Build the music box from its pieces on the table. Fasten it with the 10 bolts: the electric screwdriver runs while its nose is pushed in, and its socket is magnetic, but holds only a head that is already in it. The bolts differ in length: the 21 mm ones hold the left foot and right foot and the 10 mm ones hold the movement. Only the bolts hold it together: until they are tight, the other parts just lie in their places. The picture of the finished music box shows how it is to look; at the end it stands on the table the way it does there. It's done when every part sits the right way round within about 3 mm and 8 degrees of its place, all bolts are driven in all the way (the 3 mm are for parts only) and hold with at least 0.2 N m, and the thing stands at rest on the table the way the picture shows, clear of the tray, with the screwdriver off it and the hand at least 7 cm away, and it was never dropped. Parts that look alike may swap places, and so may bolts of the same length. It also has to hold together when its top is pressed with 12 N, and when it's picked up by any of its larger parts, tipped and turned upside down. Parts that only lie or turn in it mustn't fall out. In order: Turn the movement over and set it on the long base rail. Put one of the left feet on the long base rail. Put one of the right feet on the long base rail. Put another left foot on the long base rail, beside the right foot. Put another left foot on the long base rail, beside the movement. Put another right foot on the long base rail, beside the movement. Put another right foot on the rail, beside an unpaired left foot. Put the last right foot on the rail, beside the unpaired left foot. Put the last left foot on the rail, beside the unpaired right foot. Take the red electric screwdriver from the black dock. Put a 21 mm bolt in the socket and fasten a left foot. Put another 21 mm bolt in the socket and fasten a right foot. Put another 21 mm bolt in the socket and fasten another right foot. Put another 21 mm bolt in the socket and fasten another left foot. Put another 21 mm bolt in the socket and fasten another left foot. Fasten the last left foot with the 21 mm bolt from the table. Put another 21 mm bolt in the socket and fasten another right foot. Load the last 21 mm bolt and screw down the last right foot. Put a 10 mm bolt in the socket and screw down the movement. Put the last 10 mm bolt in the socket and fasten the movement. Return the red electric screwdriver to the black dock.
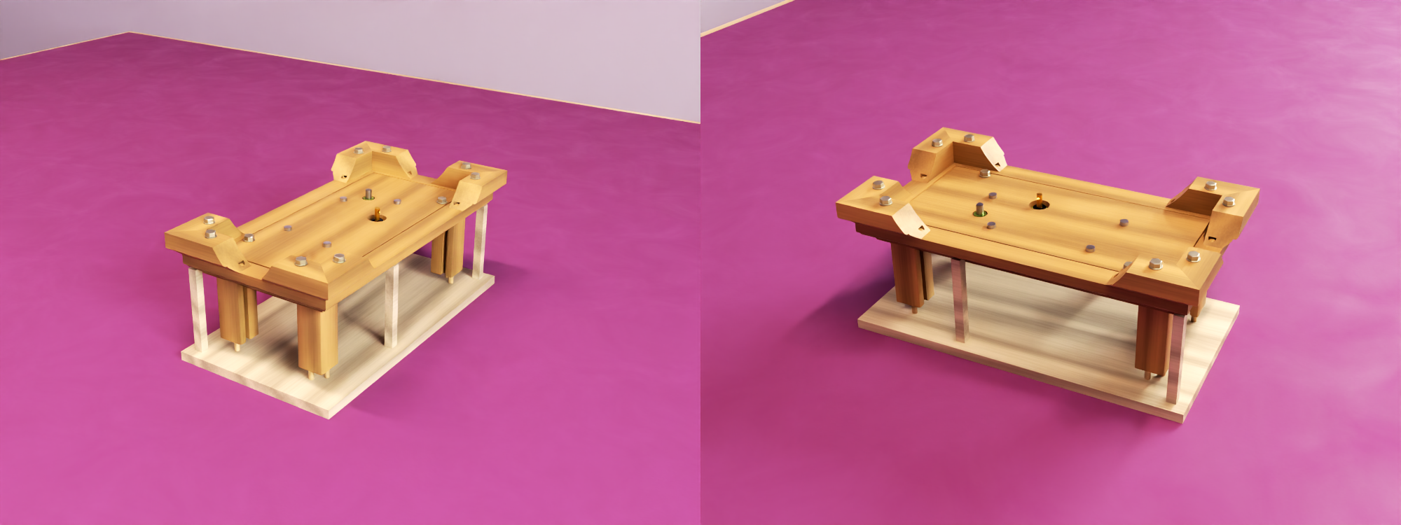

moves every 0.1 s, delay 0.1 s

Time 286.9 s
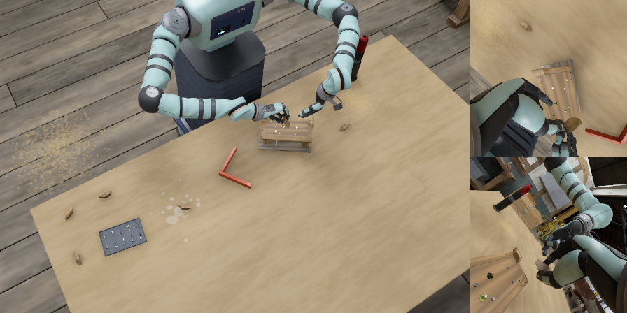C559 R550832489553585497582450529003t513528604i513550605m506538553e435793481 L565828490422554469464420452018t512482605i513439605m506463562e603781566

R511496505501499498500
R503497503
R500498502
hold
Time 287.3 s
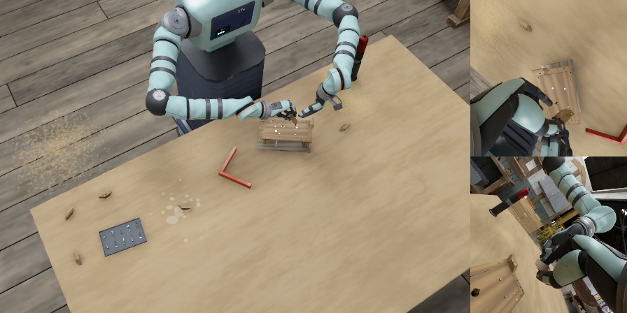C559 R555831491555584499580448531003t513528604i513550605m506538553e441796481 L565828490422554469464420452018t512482605i513439605m506463562e603781566

hold
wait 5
L498499501t500499500i500501500
L495502500499498499500
L493504499499496498500t500498500
